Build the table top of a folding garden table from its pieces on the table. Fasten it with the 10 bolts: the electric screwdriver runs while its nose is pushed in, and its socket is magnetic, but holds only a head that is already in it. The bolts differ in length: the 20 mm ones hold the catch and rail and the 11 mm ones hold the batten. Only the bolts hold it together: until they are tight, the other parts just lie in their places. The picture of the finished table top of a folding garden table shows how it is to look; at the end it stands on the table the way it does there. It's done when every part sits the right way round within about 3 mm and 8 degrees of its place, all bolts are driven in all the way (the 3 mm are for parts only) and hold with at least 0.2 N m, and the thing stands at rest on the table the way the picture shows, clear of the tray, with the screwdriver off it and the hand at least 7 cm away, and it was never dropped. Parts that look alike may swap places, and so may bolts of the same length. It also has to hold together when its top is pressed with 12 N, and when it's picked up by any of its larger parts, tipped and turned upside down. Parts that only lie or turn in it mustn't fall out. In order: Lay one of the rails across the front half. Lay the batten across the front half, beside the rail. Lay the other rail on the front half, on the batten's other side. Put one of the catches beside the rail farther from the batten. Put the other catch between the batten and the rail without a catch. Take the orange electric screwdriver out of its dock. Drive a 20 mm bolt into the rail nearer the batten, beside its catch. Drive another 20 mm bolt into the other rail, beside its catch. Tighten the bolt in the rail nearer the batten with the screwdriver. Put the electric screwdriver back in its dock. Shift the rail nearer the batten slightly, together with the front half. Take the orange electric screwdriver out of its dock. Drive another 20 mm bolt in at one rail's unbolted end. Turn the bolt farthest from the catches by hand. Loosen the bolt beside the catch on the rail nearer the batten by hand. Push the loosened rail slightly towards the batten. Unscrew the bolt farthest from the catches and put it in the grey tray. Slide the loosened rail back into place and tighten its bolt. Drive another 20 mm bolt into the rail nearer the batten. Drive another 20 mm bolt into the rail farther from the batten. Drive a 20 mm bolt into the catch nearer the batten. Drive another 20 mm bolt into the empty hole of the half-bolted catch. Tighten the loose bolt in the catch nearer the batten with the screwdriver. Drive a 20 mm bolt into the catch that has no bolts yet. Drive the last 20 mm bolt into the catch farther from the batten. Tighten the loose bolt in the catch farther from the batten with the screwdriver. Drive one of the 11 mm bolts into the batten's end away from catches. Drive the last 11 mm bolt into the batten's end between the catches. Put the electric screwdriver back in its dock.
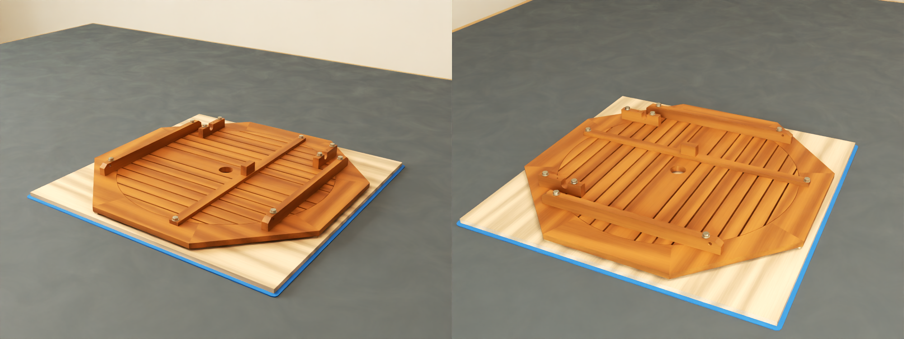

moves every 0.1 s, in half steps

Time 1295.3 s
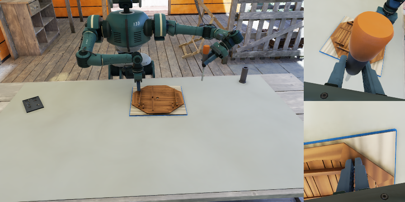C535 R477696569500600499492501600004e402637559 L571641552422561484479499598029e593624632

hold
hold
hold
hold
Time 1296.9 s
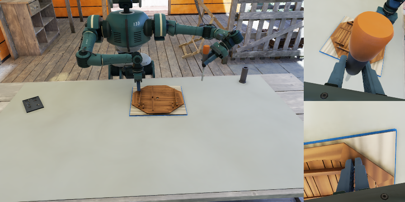C535 R477696569501600499492501600004e402637559 L571641552422561484479499598029e593624632

hold
hold
R498536500502502502514
R498530502502502502509
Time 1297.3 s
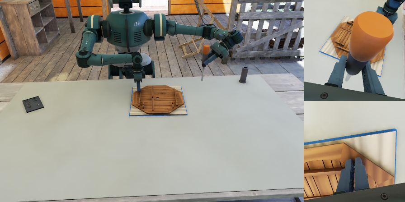C535 R477696569501600499492501600007e402637559 L571641552422561484479499598029e593624632

R498522502
R502504500
R502490500
R502488498
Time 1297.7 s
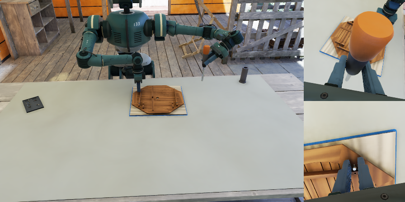C535 R477697570500600500493500600013e403638559 L572641551422561484479498598029e593625632

R500490498
R500488500
R500484500
R500482500
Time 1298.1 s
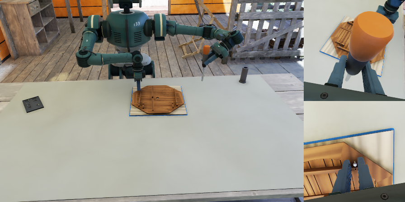C535 R477694569500600499493500600013e403636558 L572641551422561484479498598029e593624632

R498480502
R498486502
R500496500
hold
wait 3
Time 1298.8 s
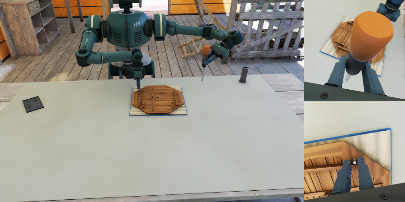C535 R477692570500600500493500600013e402635558 L572641551422561484479498598029e593624632

hold
hold
R500500500500496500526
R502500500500490500500
R504502500500478500500
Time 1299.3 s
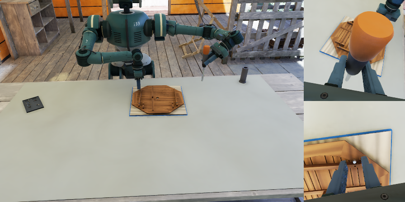C535 R477692570500600500488500599031e403635558 L572641551422561484479498598029e593624632

R504502502500464500500
R506502502500452500500
R506502502500444500500
R506502502500440500500
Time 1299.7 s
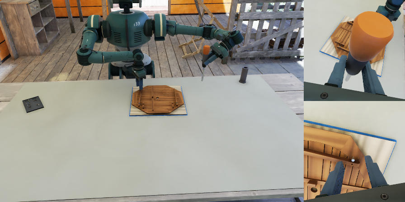C535 R478692570500600499452500588039e404633558 L572641551422561484479498598029e593624632

R506500502500438500500
R508500502500438500500
R508502502500438500500
R506502504500438500500
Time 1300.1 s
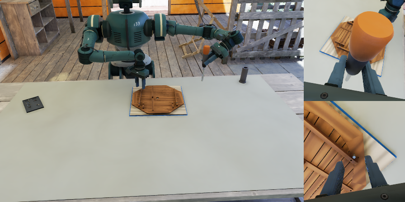C535 R479693570500600499417500556039e406631558 L572641551422561484479498598029e593624632

R506502504500438500500
R508502502500438500500
R508502500500442500500
R506502500500450500500
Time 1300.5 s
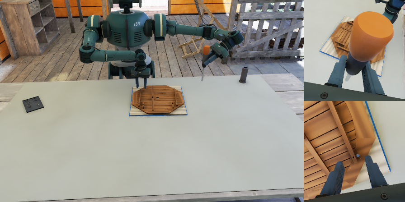C535 R481693570500600499401500515039e408629557 L572641551422561484479498598029e593624632

R504506502500462500500
R502508502500474500500
R500508500
R500506500
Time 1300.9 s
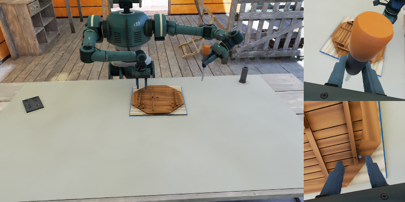C535 R481695570500600499400500499039e409629557 L572641551422561484479498598029e593624632

hold
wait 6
R500502500
R500504500
R500506500
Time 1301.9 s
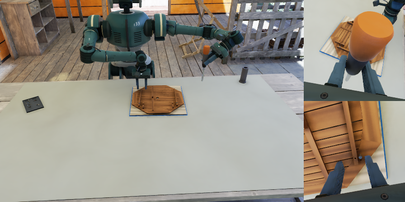C535 R481695570500600499400500499039e409630557 L572641551422561484479498598029e593624632

R500508502
R500510502
R500510502
R500506500
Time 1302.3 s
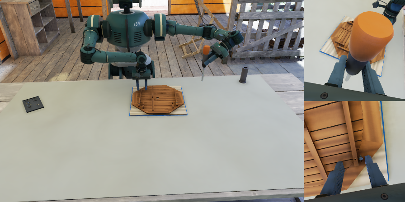C535 R482697571500600499400500499039e409631558 L572641551422561484479498598029e593624632

R500504500
hold
hold
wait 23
R504500498500500498500
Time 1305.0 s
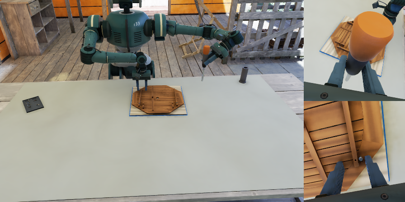C535 R482698571500600499400500499039e409631558 L572641551422561484479498598029e593624632

R508500496
R508500498
hold
hold
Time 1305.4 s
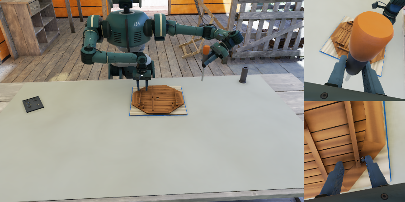C535 R482698570500600499400500499040e410631558 L571641551422561484479498598029e593624632

hold
hold
hold
hold
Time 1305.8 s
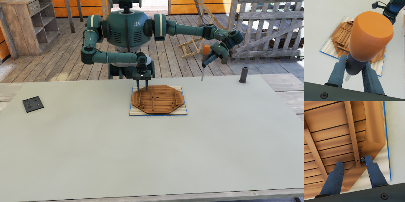C535 R482698570500600499400500499040e410631558 L571641551422561484479498598029e593624632

hold
Re502492498
hold
hold
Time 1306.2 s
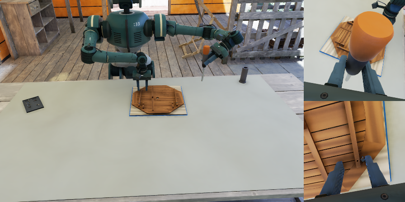C535 R482698570500600499400500499040e410630558 L572641551422561484479498598029e593625632

hold
R504498500
R504498496
R504498492
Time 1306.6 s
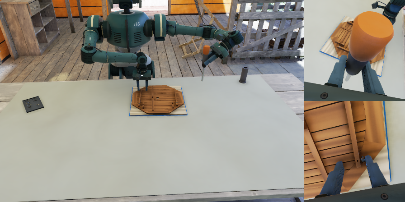C535 R482698570500600499400500499040e410630558 L572641551422561484479498598029e593625632

R505498484
R503500480
R499500484500500498500
R494498494
